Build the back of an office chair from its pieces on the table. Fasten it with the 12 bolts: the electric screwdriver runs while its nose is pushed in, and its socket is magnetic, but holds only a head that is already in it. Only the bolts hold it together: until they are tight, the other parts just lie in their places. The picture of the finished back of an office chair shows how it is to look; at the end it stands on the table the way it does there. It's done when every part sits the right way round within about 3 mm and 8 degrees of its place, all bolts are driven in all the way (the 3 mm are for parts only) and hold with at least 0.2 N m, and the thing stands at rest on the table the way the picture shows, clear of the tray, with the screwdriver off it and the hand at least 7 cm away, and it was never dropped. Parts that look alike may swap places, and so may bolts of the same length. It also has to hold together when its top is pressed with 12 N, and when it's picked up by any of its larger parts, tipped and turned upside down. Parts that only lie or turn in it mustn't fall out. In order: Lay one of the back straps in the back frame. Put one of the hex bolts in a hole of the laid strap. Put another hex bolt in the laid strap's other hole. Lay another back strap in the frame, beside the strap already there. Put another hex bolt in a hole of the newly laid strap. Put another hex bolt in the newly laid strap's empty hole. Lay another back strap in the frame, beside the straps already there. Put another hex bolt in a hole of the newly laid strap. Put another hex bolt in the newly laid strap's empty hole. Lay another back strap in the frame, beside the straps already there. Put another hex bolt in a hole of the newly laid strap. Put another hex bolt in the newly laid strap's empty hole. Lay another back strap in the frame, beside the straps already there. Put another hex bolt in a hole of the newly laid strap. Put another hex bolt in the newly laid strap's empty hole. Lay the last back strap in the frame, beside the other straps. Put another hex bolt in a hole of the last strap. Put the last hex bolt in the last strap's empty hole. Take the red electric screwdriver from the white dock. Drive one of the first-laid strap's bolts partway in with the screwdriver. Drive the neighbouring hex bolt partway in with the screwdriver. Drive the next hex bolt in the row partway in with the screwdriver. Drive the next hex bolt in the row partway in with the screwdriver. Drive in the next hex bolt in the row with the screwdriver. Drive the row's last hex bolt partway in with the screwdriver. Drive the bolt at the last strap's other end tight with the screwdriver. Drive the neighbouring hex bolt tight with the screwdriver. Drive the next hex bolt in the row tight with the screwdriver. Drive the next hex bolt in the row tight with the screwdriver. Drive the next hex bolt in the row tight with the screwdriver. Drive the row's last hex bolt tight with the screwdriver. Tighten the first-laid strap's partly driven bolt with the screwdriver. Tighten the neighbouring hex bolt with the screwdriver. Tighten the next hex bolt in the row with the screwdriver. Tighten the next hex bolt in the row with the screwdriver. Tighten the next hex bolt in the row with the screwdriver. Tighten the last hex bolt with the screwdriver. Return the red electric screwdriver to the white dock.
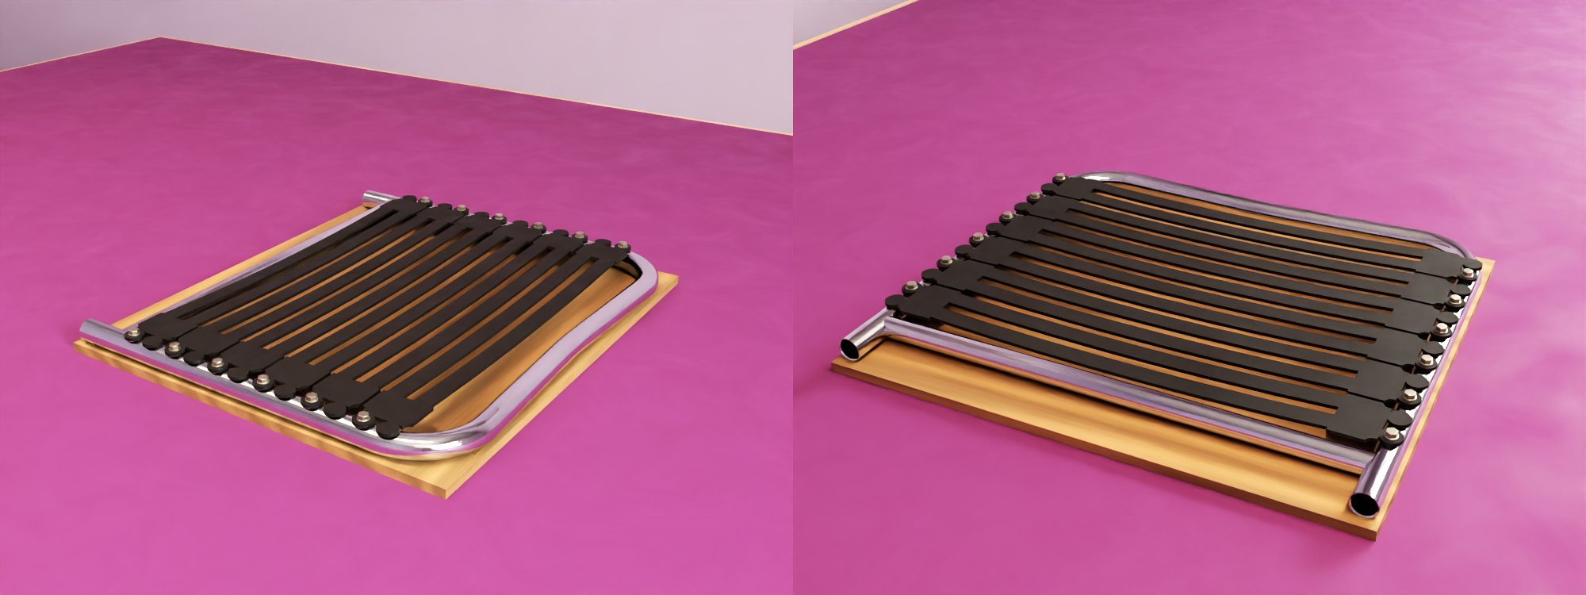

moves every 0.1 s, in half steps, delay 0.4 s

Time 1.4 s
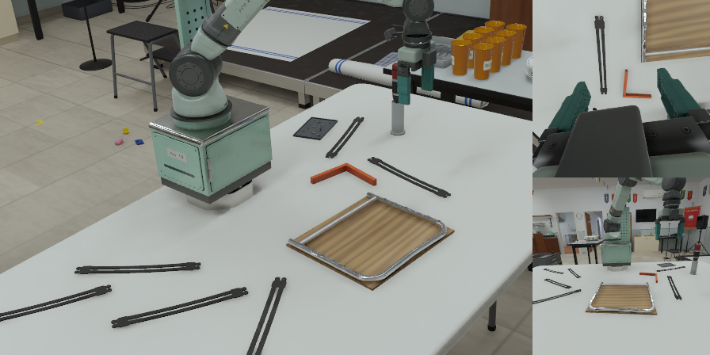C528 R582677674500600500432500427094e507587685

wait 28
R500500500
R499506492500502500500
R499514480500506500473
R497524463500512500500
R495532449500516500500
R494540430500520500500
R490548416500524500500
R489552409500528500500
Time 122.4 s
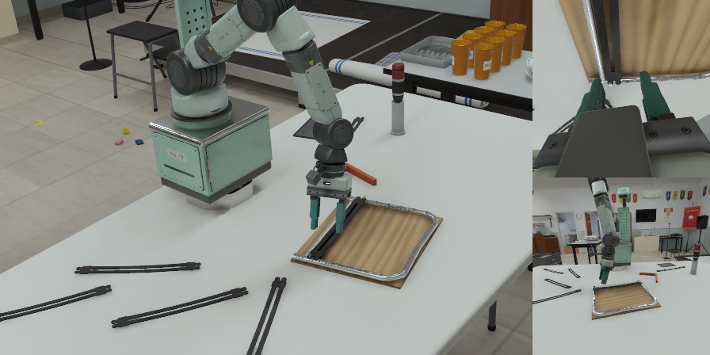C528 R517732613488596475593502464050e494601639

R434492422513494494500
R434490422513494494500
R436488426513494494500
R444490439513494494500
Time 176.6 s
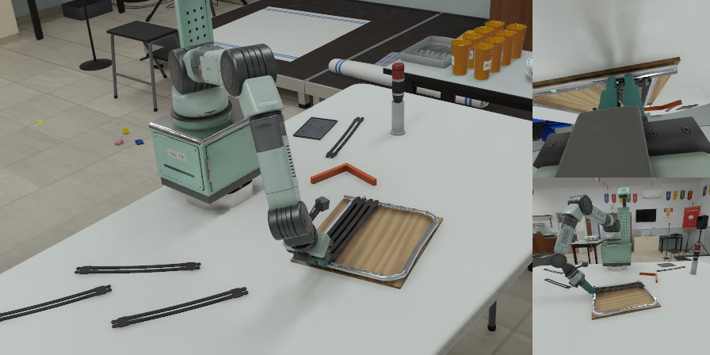C528 R514743601530581551413500550011e481630616

R531484579483478493500
R536488590481476491500
R533490594481476491500
R529490593481474491500
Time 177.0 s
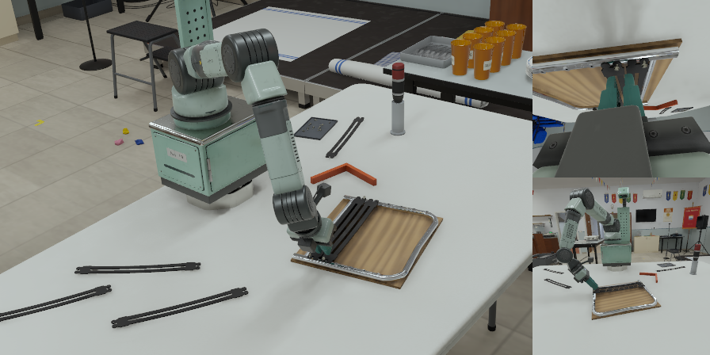C528 R517739608528583549410505543011e483623619

R527492595481474491500
R528494599483476492503
R526496599483476492500
R527500597483476492500
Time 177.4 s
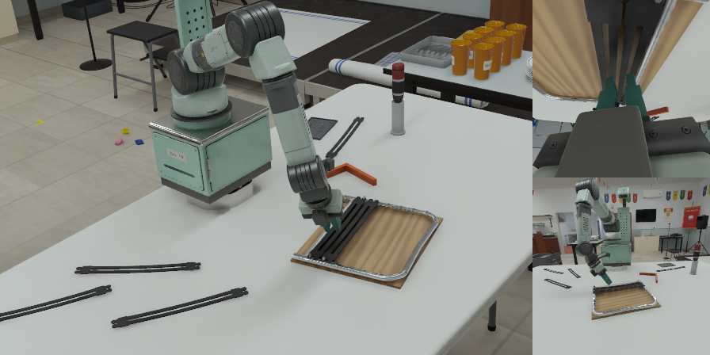C528 R525736630525588541404517523015e487609628

R526500599483476492494
R526498603483476492500
R523498604483476492500
R520500604485476490500
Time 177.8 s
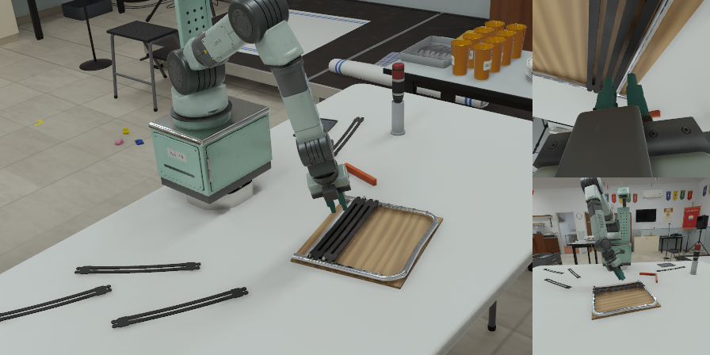C528 R531735650524591533403525503018e490605633

R518500600485476490500
R518500600485476492500
R518500602483476492500
R514500603483476492500
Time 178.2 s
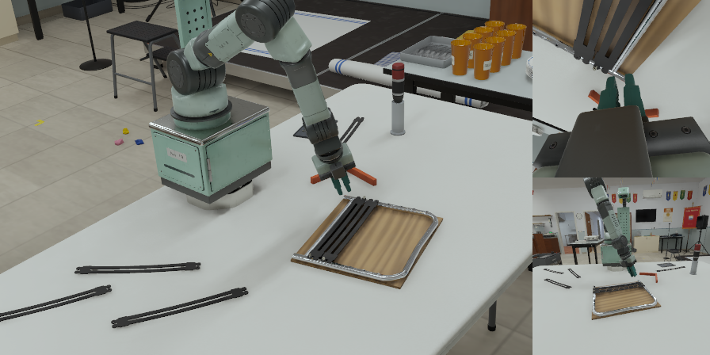C528 R535735672525593526406530483012e494606635

R512498603483474490500
R509498604483470490500
R506498600481470491500
R504500600481468491500
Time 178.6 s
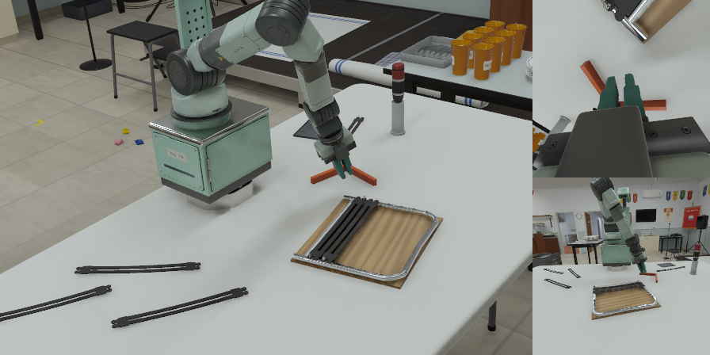C528 R539735693527594520413533463012e505610643

R502500599481466489500e552504604
R500500597481464489500
R499498603480464487500
R500498601482464487500
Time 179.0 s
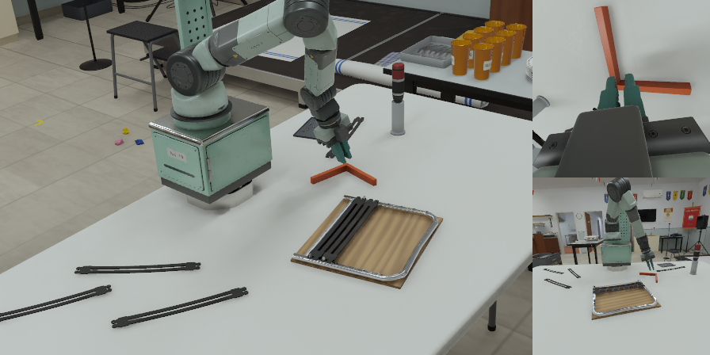C528 R540735715530594513426532440012e519611662

R495498604482464487500e518508614
R495500604482464485500
R491500604484466484500
R491500608484464484500
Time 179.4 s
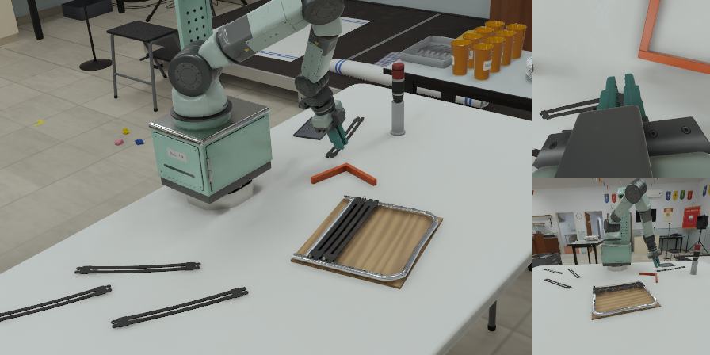C528 R540735736535593509448527419012e526612687

R491504606484466484500
R491508606484468484500
R487508603486472484500e482528596
R481506606488474484500
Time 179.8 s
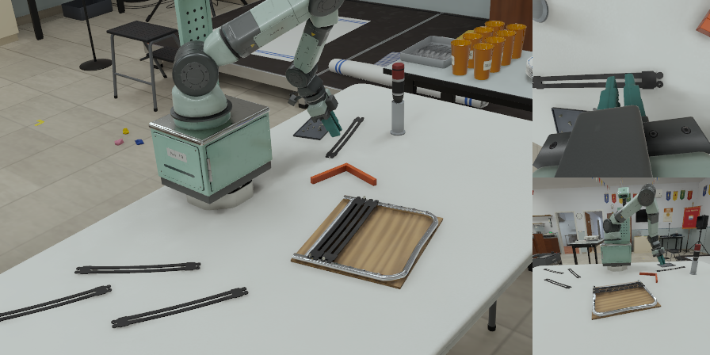C528 R539735758543590507473521406012e527614710

R479506606488476484500
R477506604490480484500
R478508596490484484500
R474512595490484484500
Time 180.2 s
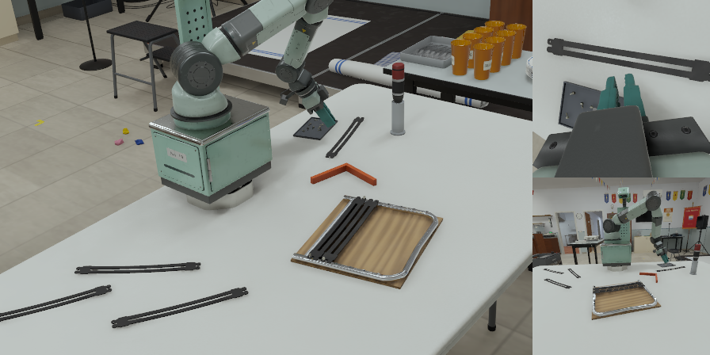C528 R537736777551586508493513401012e524618727

R477516578492488489500
R479518564495490491500e475540549
R488518539497492493500
R493518521
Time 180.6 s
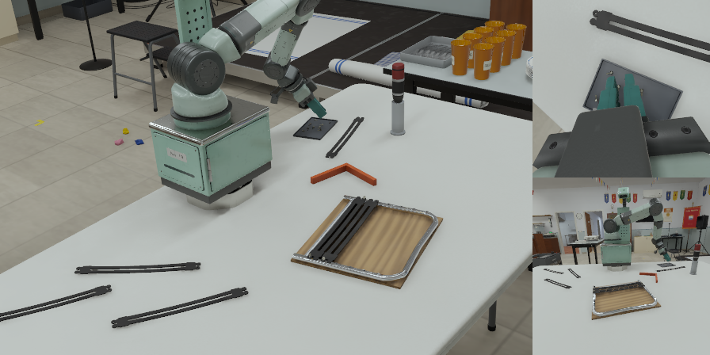C528 R532738799559580509509505400012e516624747

R499514508
R502510502
hold
hold
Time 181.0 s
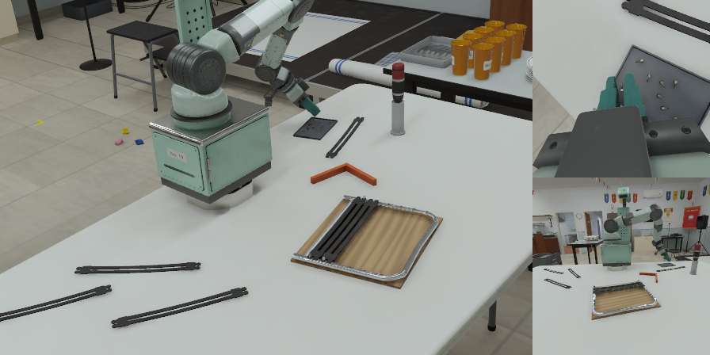C528 R528742811563577510516500401012e510633758

hold
hold
hold
hold
hold
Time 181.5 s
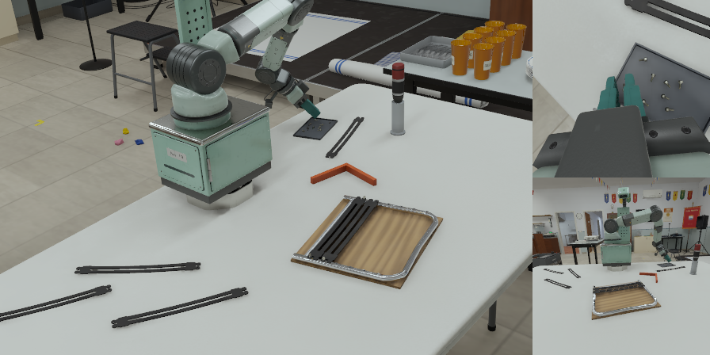C528 R528743811563577510516500401012e510634758

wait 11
R500506500
R502516498
R502520498e492512511
R500514500
hold
R500500500
hold
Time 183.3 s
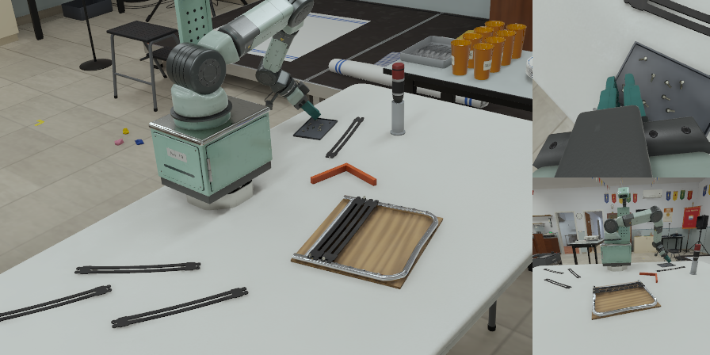C528 R529745811563577510516500401012e510635759

hold
hold
R500502500
R500504500e493498507
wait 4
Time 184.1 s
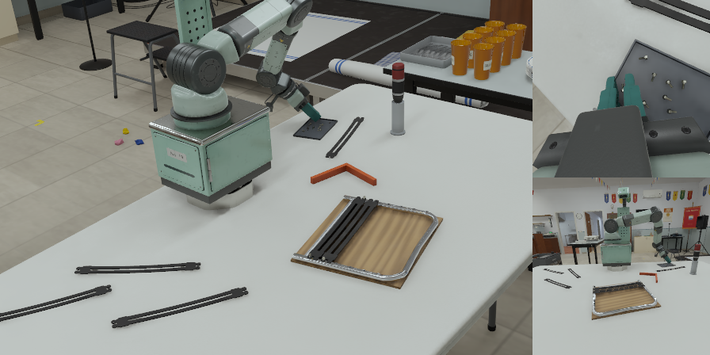C528 R528747811563577510516500401012e509636760

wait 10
R500502500500500500495
hold
hold
hold
R500502500500500500497
hold
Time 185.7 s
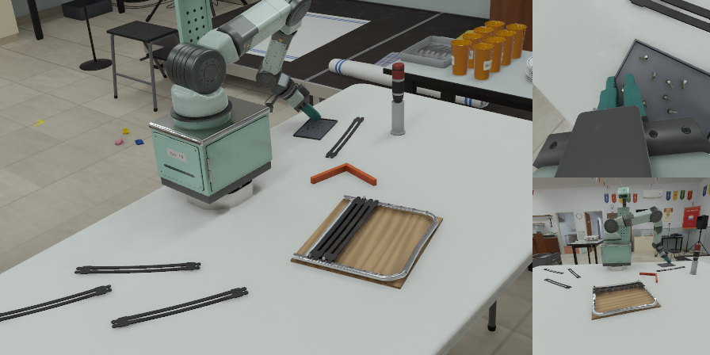C528 R528747811564577510516500401011e508635761

hold
hold
hold
hold
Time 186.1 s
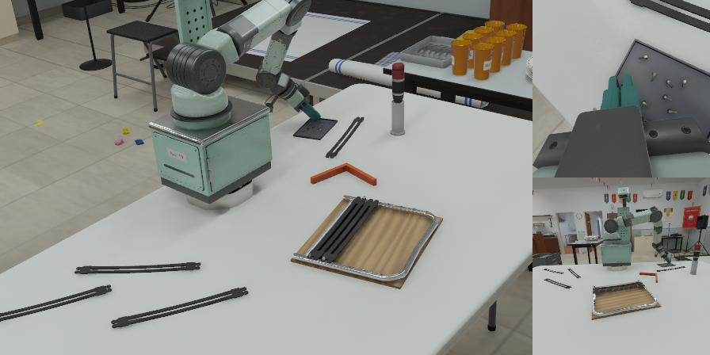C528 R528747811564577510516500401006e508635761

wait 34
R500500500
R502494500
R503488496
R508478487500496500500
R514472474500494500500
R524466457500492500500
R531464440500488500500
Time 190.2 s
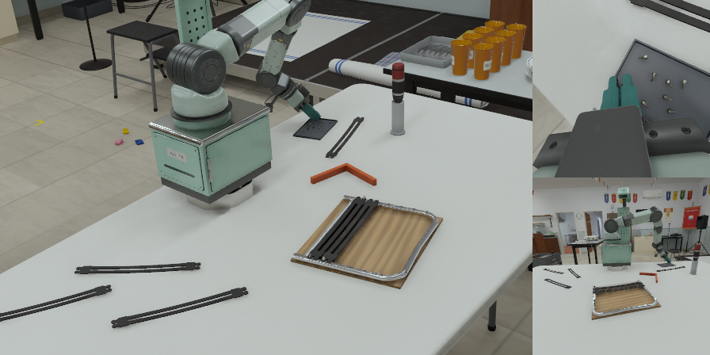C528 R529746811563577510516500401006e509634760

R537468424500484500500
R540474415500484500500
R541482411500484500500
R539486409500482500500e536470416
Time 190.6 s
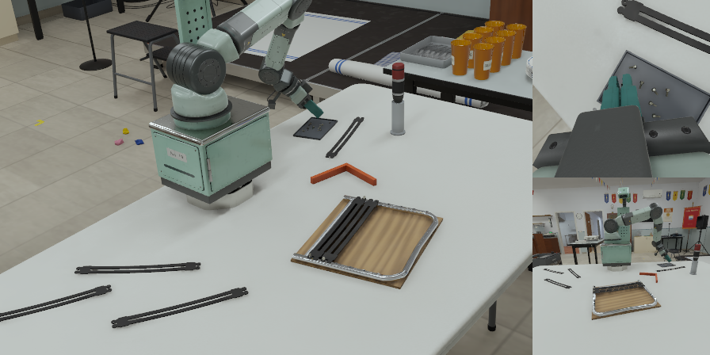C528 R532740804563577513521500402006e512625752

R536492406498482500500
R533496408498482502500
R531500408497482504500
R532502402497482508500
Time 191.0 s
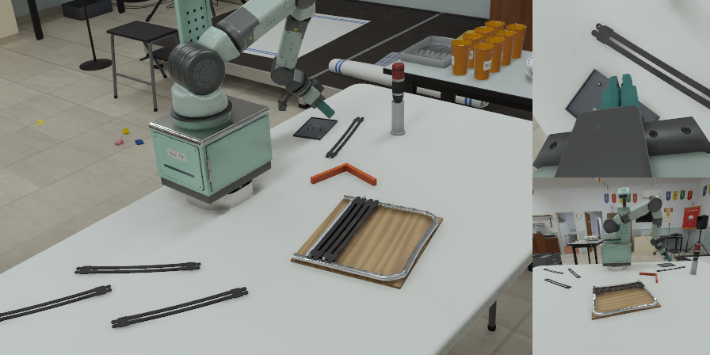C528 R539735789561577520531500405006e517618741

R526502403492482515500
R523502396487482522500
R518506400482482528500
R518508400477482533500
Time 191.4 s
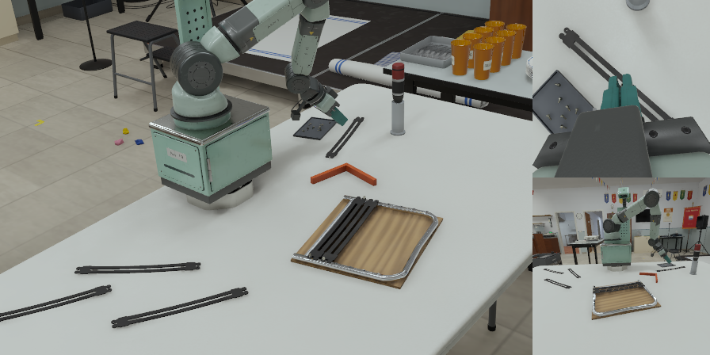C528 R547734768557578527544500410006e523613722

R517508397475482537500
R515506393473482536500
R514504391471482536500
R510502388469482536500
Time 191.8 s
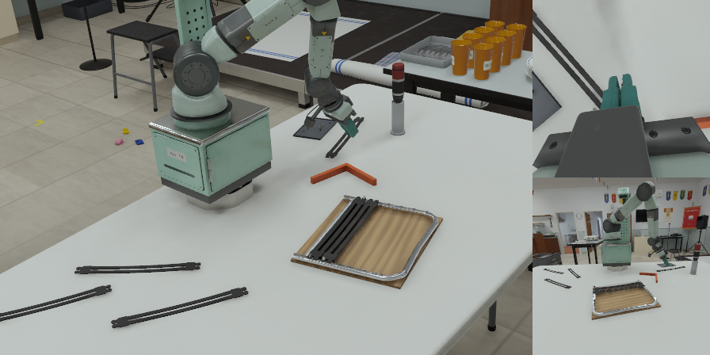C528 R552735745538589525557499418006e522605704

R510502388467482536500
R510504390465484533500
R510504386463482531500
R508506390463482531500
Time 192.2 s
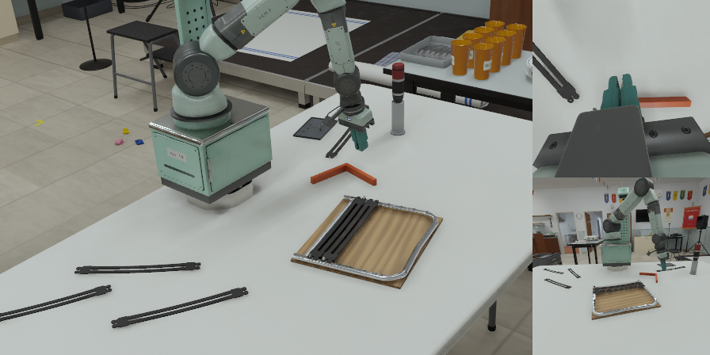C528 R555736721511599509568500426006e520602709

R508508388461482531500
R506508390460482529500e525570534
R504510402464482523500
R505514420471484520500
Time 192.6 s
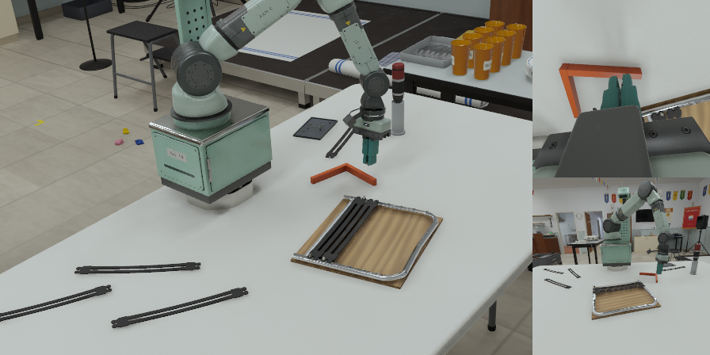C528 R557736701490599488575500434006e523608714

R504516442478490515500
R501516462485492508500
R501512480492496503500
R501510496
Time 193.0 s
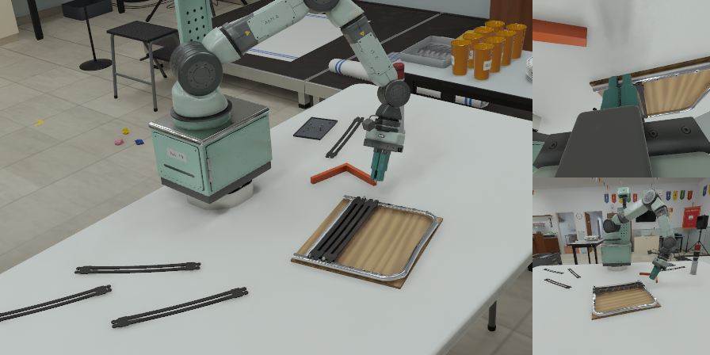C528 R558738676473586458584500446006e529624719

hold
hold
hold
hold
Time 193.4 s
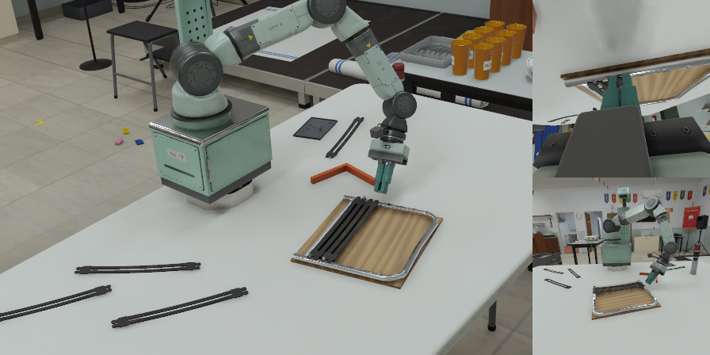C528 R558741668470581449586500449006e531629720

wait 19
R500500498
R495504493
R486510486
R484512486
R491508491
hold
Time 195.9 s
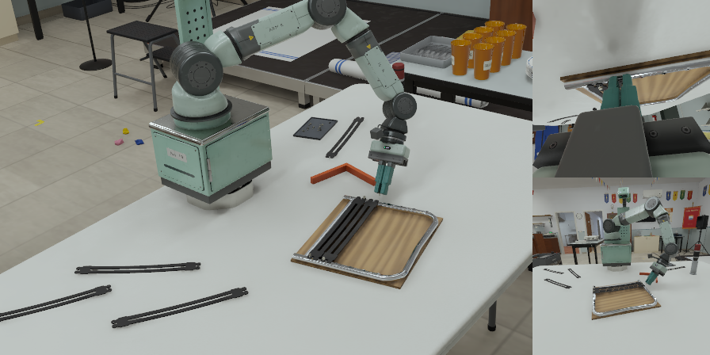C528 R558741669470580449586500449006e531630720

hold
hold
hold
hold
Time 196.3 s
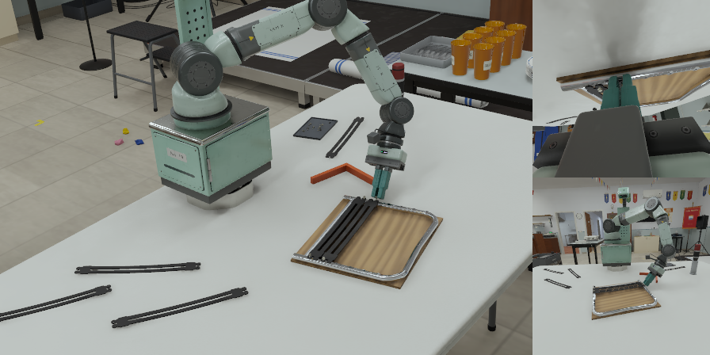C528 R556743666470580449586500449006e531630719

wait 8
R500504500e501500492
R500506500
hold
hold
hold
hold
hold
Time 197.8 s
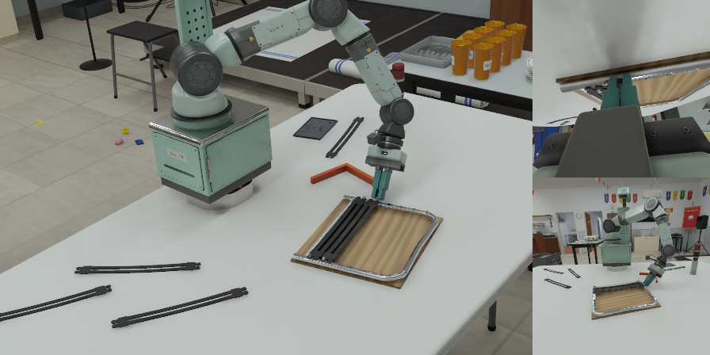C528 R556744666470580449586500449006e531630718

hold
hold
hold
hold
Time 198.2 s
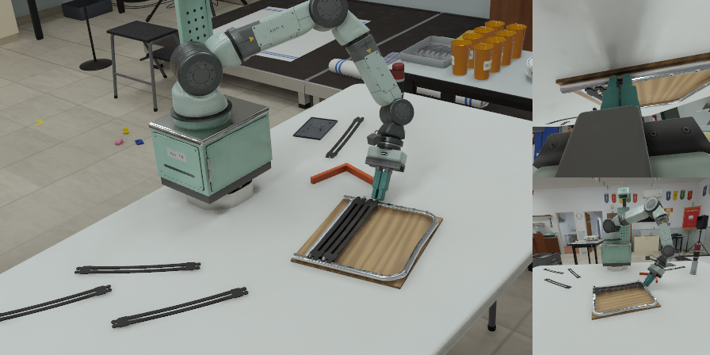C528 R556744666470580449586500449006e531630718

hold
hold
hold
R500500500500500500505
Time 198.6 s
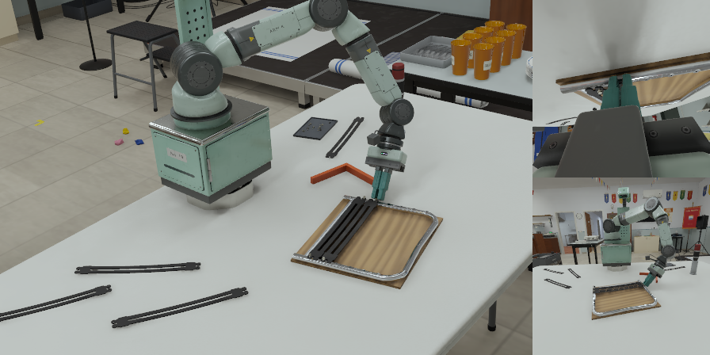C528 R556744666470580449586500449006e531630718

hold
hold
hold
hold
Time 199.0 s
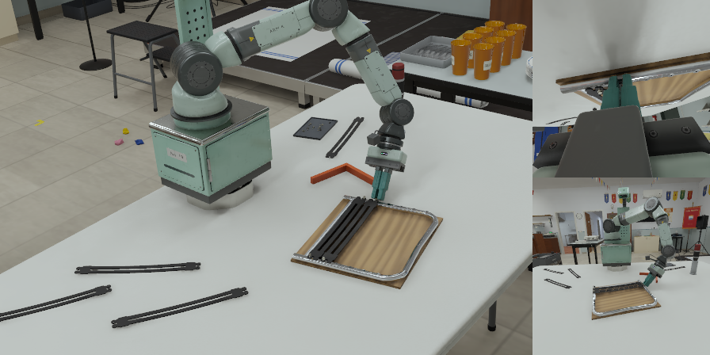C528 R556744666470580449586500449006e531630718

hold
hold
hold
hold
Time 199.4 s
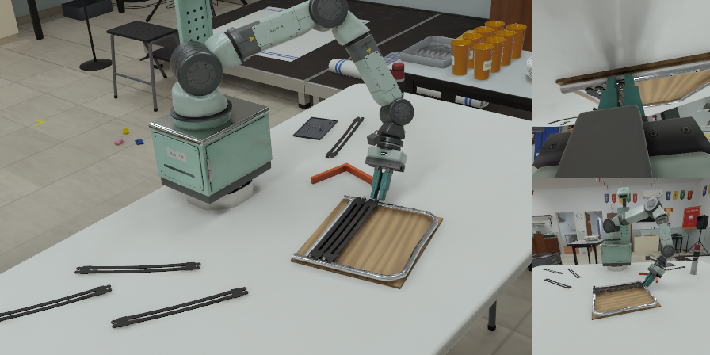C528 R556744666470580449586500449011e531630718

hold
hold
hold
hold
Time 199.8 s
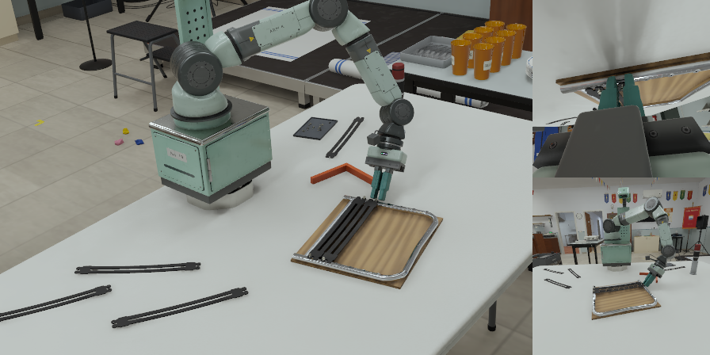C528 R556744666470580449586500449011e531630718

hold
hold
hold
hold
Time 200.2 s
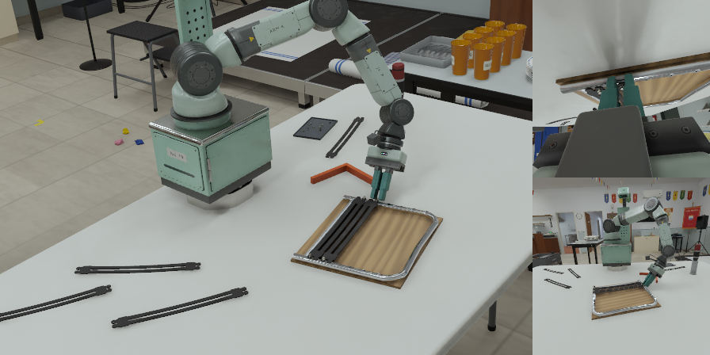C528 R556744666470580449586500449011e531630718

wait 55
R500496500
R498490500
R495480493500502500500
R488470484502504498500
R478464469503506496500
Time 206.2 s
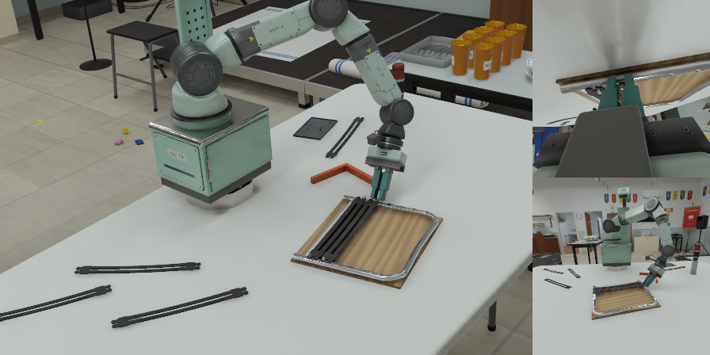C528 R556744666470580449586500449011e531630718

R464464456505508495539
R450468442507512491500
R441474431508514489500
R434482426508514489500
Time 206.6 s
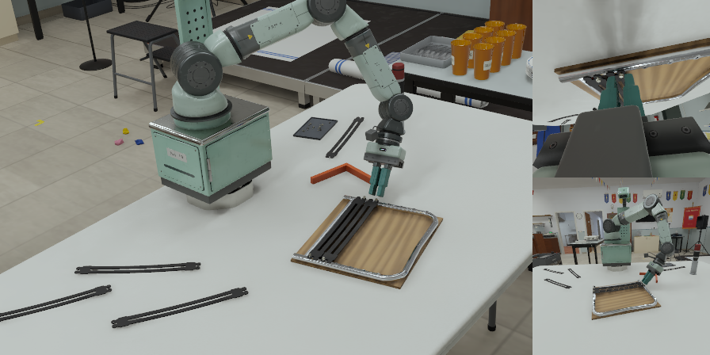C528 R554738663470581450585499447011e530624716

R430488425507514491500
R430492427507516491500
R430494425510516489500
R430498425510516489500
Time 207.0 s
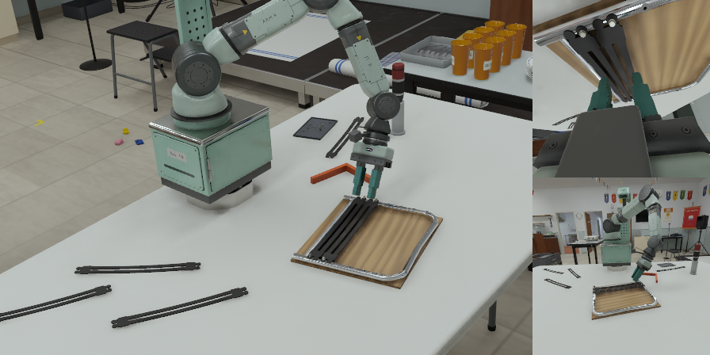C528 R543733651471585457580497441038e528615708

R429502429508514489500
R427502431508514489500
R425500433508516489500
R424500437507516491500
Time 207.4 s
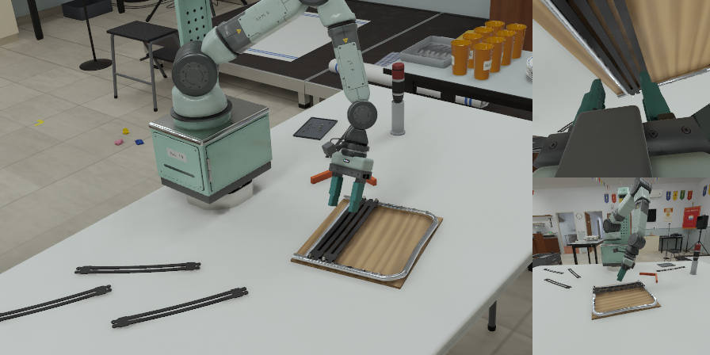C528 R528731635474590465573495432050e524608692

R422502438509514491500
R422500438510514489500
R422498440508516489500
R420496440508516489500
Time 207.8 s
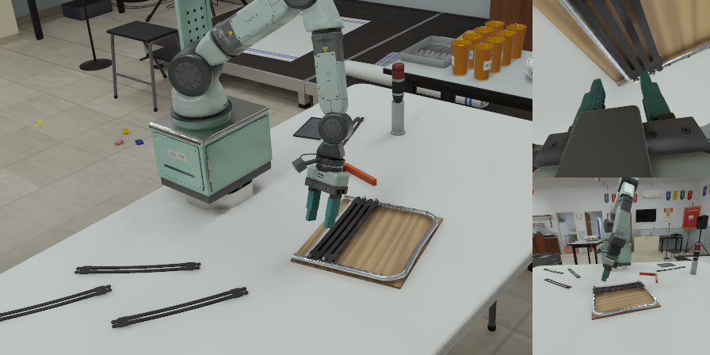C528 R511732619478594474563494423050e515602667

R420496440508514489500
R417496442508514489500
R417496444510514489500
R415494443510516489500e389498440
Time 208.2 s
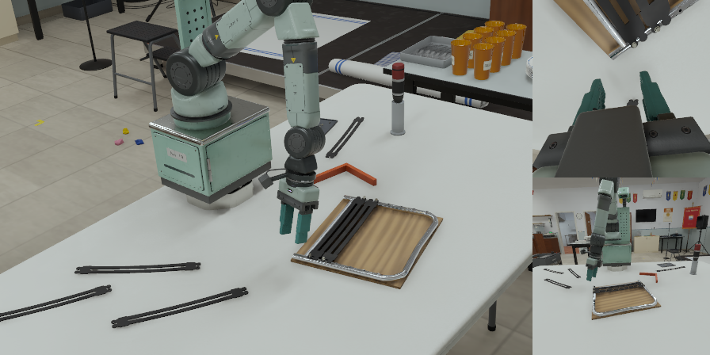C528 R496732608482597482555494417050e504600651

R417494448508516489500
R412494449508516489500
R410494453508516489500
R417494458508514489500
